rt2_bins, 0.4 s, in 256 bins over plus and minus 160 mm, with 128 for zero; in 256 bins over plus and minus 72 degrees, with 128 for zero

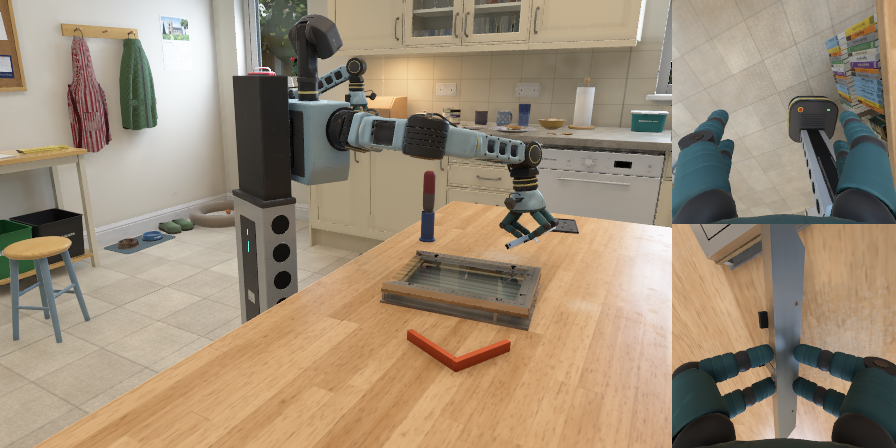R 357 -582 69, 3 -17 -98, -15 97 -18, 15, tips 19 -16 108, 19 16 108, -19 16 107, -19 -15 107. L 425 272 288, 0 0 -100, 0 -100 0, 112, tips 19 66 131, 19 -66 131, -19 -66 131, -19 66 131. Base. Camera -735 -1354 485, 52 80 -28, 84 -55 -1

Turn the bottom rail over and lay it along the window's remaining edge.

0 126 126 128 128 128 128 254 128 128 128 128 128 128 128 128 128 128 128 128 126 126 129 128 128 128 0 128 128 128 128 128 128 128 128 128 128 128 128 101 117 116
